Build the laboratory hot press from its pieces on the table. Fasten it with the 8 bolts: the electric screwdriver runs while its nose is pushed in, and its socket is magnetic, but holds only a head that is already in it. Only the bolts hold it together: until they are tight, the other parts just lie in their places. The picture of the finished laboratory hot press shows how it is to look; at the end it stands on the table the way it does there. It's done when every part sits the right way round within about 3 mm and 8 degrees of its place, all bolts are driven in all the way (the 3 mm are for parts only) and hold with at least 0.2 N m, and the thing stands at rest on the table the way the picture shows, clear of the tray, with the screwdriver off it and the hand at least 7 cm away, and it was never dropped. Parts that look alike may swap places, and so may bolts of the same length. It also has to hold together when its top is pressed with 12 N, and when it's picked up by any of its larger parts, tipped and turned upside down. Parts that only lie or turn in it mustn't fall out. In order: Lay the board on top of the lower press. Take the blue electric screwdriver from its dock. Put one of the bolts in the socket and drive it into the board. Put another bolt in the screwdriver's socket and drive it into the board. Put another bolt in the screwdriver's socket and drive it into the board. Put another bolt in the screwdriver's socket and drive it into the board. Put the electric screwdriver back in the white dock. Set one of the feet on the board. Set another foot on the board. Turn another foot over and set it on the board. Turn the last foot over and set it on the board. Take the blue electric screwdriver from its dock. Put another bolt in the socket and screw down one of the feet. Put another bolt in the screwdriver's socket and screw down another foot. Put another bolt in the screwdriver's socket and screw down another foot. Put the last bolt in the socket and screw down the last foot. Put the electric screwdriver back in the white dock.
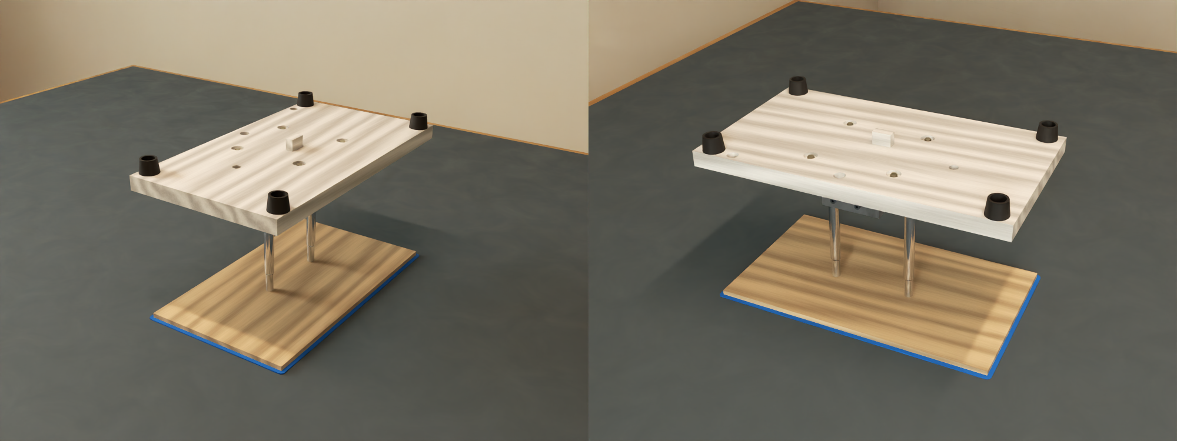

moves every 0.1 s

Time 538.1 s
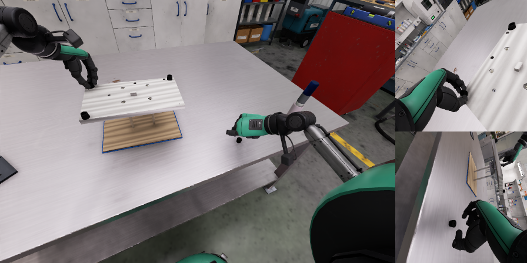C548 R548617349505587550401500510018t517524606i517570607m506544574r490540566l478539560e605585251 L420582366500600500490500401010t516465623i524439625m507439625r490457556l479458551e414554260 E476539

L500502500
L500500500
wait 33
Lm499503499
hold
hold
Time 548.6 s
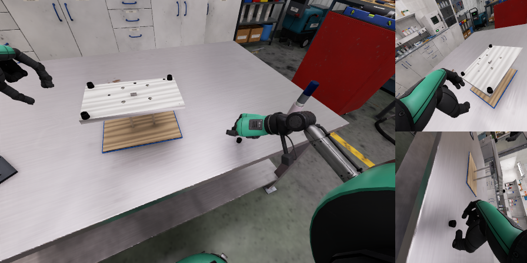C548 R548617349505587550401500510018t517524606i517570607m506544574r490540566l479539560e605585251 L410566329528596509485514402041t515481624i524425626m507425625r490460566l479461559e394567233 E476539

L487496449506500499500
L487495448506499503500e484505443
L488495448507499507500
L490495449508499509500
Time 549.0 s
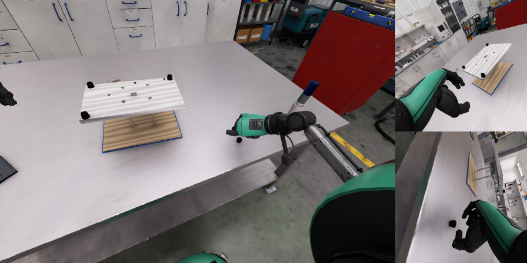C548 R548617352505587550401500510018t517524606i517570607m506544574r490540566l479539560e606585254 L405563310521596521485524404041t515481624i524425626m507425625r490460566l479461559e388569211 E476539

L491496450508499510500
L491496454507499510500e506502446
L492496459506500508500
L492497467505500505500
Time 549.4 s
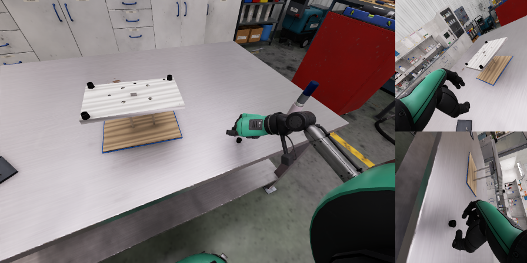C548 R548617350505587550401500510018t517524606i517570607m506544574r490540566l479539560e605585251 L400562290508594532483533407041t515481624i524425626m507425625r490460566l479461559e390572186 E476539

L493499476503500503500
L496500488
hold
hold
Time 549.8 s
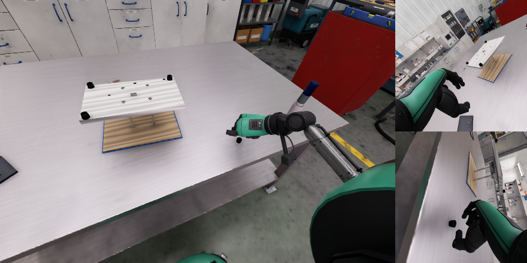C548 R548617349505587550401500510018t517524606i517570607m506544574r490540566l479539560e605585251 L399562286507594534483534408041t515481624i524425626m507425625r490460566l479461559e394576181 E476539

hold
hold
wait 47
R500501500
R501503500
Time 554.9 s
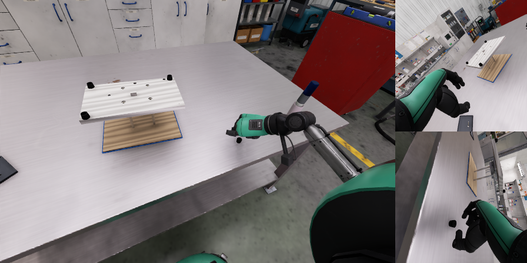C548 R548618349505587550401500510018t517524606i517570607m506544574r490540566l479539560e605585251 L399562286507594533483534408041t515481624i524425626m507425625r490460566l479461559e394576181 E476539

R501506500
R501508500
R500510500
R500510500
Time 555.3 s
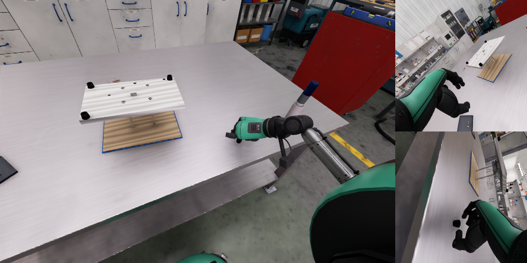C548 R549621349505587550401500510018t517524606i517570607m506544574r490540566l479539560e605586251 L399562286507594533483534408041t515481624i524425626m507425625r490460566l479461559e394576181 E476539

R500508500
R500506500
R500505500
R500504500
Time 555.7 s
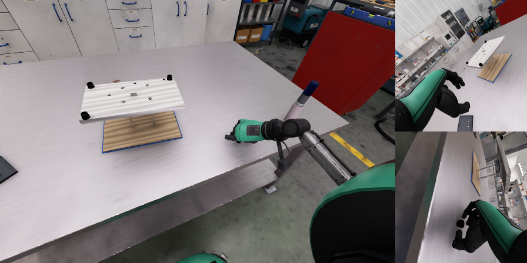C548 R549624350505587550401500510018t517524606i517570607m506544574r490540566l479539560e604587250 L399562286507594533483534408041t515481624i524425626m507425625r490460566l479461559e394576181 E476539

R500503500
R501502500
R501501500
R500501500
hold
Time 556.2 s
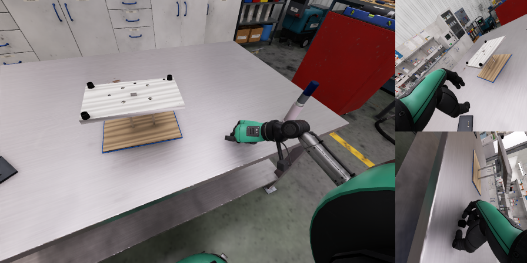C548 R549625350505587550401500510018t517524606i517570607m506544574r490540566l479539560e604587250 L399562286507594533482534408041t515481624i524425626m507425625r490460566l479461559e394576181 E476539

R500501499
Ri499500501
hold
R500501500
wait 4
Re516483506
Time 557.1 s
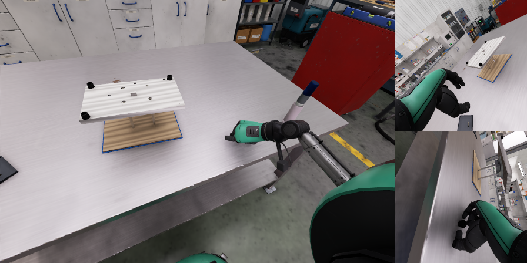C548 R549625350505587550401499511018t517524606i517570608m506544574r490540566l479539560e604587250 L399562286507594533483534408041t515481624i524425626m507425625r490460566l479461559e394576181 E476539

hold
L500499500
Rt500504500i500496500
Rt500502500i500498500l500500499
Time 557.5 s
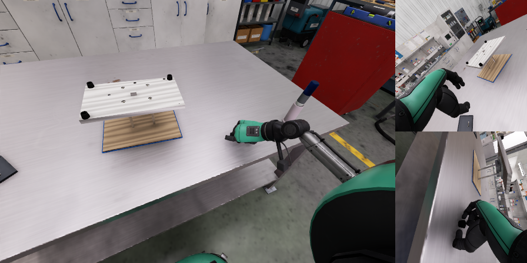C548 R549625349505586550401499510016t517525606i517568608m506544574r490540566l479539560e608582252 L399561285507594533482534408041t515481624i524425626m507425625r490460566l479461559e394576181 E476539

Rt500504499i501496499m500500497r500500497l500500497
Rt500504499i500496499l501500497
Rm500500497r500500497l501501497
Ri500497499m500500497r500500497l501501498
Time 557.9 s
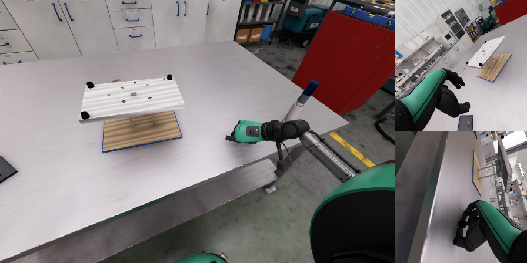C548 R549625349505587550401500510010t517529605i518565607m506544571r491540563l479540556e608582251 L399561285507594533482534408041t515481624i524425626m507425625r490460566l479461559e394575181 E476539

Rt500502500m500500497r500500497l500500498
Ri500498500m500500497r500500497l500500498
Rt501502499i500498500m500500497r500500497l500500498
Rt501502499i500497500m500500497l500500498
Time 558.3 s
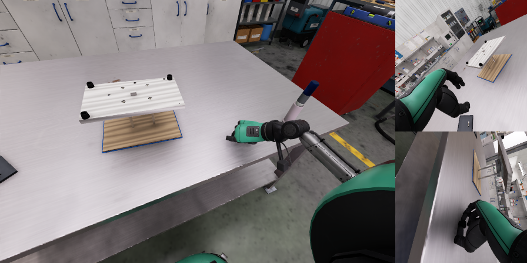C548 R549625349505587550401500510007t517531605i518563606m506544567r491540559l479540554e608582251 L399561285507594533482534408041t515481624i524425626m507425625r490460566l479461559e394575181 E476539

Rt501503500m500500497r499501498l500501498
Ri500497500m500501498
Rt500503500m500501498l500501499
Ri500497499r500502499
Rt500503499
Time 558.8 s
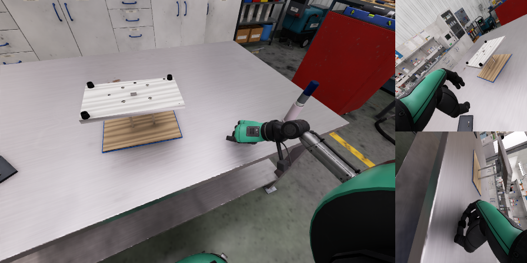C548 R549625349505587550401500510006t518533606i518562607m506545564r490541558l479541552e608582252 L399561285507594533482534408041t515481624i524425626m507425625r490460566l479461559e394575181 E476539

Ri500496499
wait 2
Rt500503499
hold
Ri501496499
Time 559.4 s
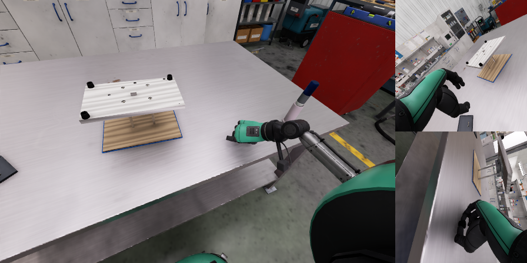C548 R549625349505587550401500510005t517533606i518561607m506545563r490542557l478541552e608582252 L399561285507594533483534408041t515481624i524425626m507425625r490460566l479461559e394575181 E476539

hold
hold
hold
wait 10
Rt501504499
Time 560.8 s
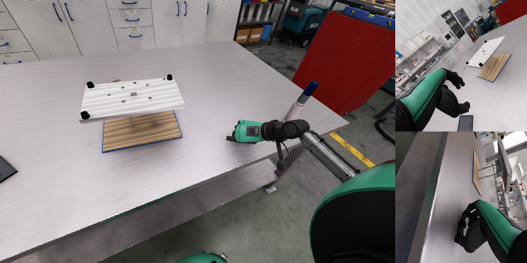C548 R549625349505587550401500510005t517533606i518561607m506545563r490542557l478541552e608582252 L399561285507594533483534408041t515481624i524425626m507425625r490460566l479461559e394575181 E476539

R500499500 L501499501i500499500m500499500
R500488501497501501500 L505498506496497499500
R498474501495502503500 L509497512492493497500
R495461502493503505500 L513495517490490495500
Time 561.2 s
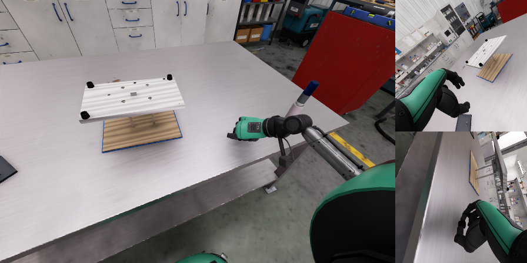C548 R548620349504588546401498512005t518533606i518561607m506545563r490542557l478541552e609581253 L401561288507596528487529405042t515482624i524424626m507424625r490460566l479461559e390570183 E476539

R491455502490504506500 L514494519489489494500
R490451503488505507500 L513494520489488492500
R490450503488505508500 L512495520489487491500
R489451502488505508500 L513494520489488490500
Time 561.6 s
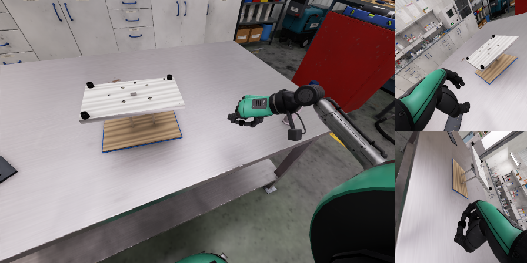C548 R544600350497595532402491519005t518533606i518561607m506545563r490542557l478541552e610576263 L407559295514598514507513401042t515482624i524424626m507424625r490460566l479461559e382558194 E476539

R489452502488506509500 L513493520490489490500
R490452503488506510500 L514494520491489489500
R490452503489505510500 L514495519491489488500
R490453502489505510500 L513495519491489488500
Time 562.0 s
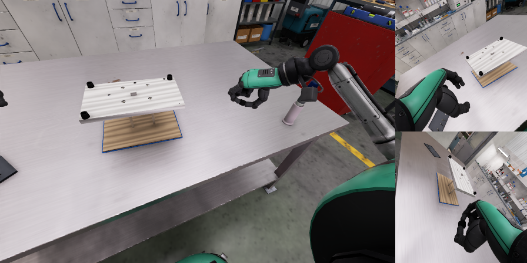C548 R539579352486598516406482530005t518533606i518561607m506545563r490542557l478541552e611569276 L413556306529596503524495403042t515482624i524424626m507424625r490460566l479461559e384559215 E476539

R490454502489505510500 L512495519491490488500
R490453502489505511500 L513495518492490487500
R489454502490506511500 L513495517492490487500
R485456501490506512500 L512496517492490487500
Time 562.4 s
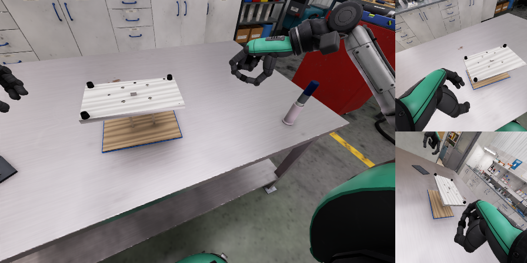C548 R534559353472596502412474540005t518533606i518561607m506545563r490542557l478541552e611560284 L419554313547588496535477409042t515482624i524424626m507424625r490460566l479461559e387558228 E476539

R479460501490506513500 L512496517492491486500
R470471502490506513500 L512496517493491486500
R461483502490506513500 L512496517493491486500
R455493502491506514500t500503499 L512496517493490486500
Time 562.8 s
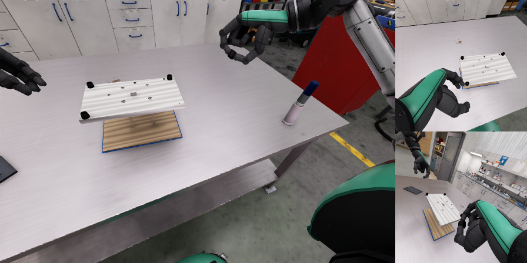C548 R521547351455589491422466552005t518533606i518561607m506545563r490542557l478541552e608556288 L425552318565576494540460418042t515482624i524424626m507424625r490460566l479461559e391559235 E476539

R453499502492506514500 L512496517493490486500
R452502503493506513500 L512496517493490486500
R452502502493506513500 L512497517493490486500
R452502502494506514500t500504498i500496498 L512497517494490486500
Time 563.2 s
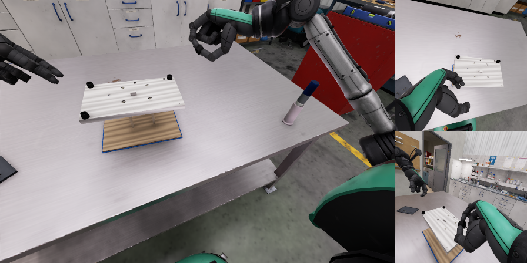C548 R501546354439577485434460563005t518533606i518561607m506545563r490542557l478541552e600561297 L431550328580560497541442430042t515482624i524424626m507424625r490460566l479461559e396558244 E476539

R452502502494506514500 L512497516494490486500
R452502501494506514500 L512496516495490485500
R453502500495506514500 L513496516495489485500
R453502500496506514500t501504499 L513497517495489486500
